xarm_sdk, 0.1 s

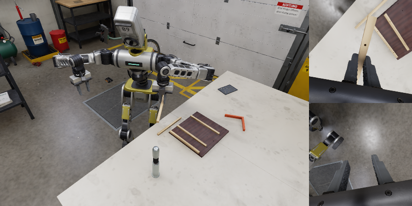R 364 -247 303, -1 -1 -100, 84 -55 0, 44. L 370 242 310, 1 1 -100, -2 100 1, 11. Base. Camera 1237 372 1011, -76 -16 -63, -20 98 0
right.set_servo_cartesian([363.8, -247.5, 303.1, -180.0, 0.5, 56.8])
right.set_gripper_position(337)
left.set_servo_cartesian([370.4, 242.4, 310.2, 179.3, 0.4, -179.0])
left.set_gripper_position(88)
base.move(0.0, 0.0, 0.0)

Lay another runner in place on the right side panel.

right.set_servo_cartesian([365.9, -243.9, 303.1, -180.0, 0.5, 57.3])
left.set_servo_cartesian([368.3, 245.9, 310.2, 179.3, 0.4, -178.5])
left.set_gripper_position(2)
base.move(0.0, 0.0, 7.2)
